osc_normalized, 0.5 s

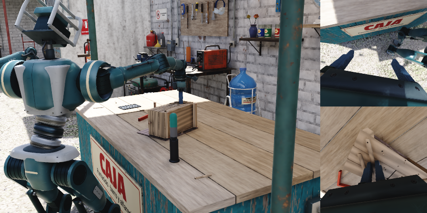R 601 -420 167, 0 0 -100, -93 -36 0, 11. L 391 323 273, 12 -33 -94, -94 -34 0, 109. Base. Camera -1183 -928 599, 91 33 -24, 33 -94 -3

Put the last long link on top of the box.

[-0.004, -0.002, 0.011, 0.000, 0.000, 0.000, 0.53, 0.000, 0.000, 0.000, 0.000, 0.000, 0.000, -0.98, 0.000, 0.000, 0.000]
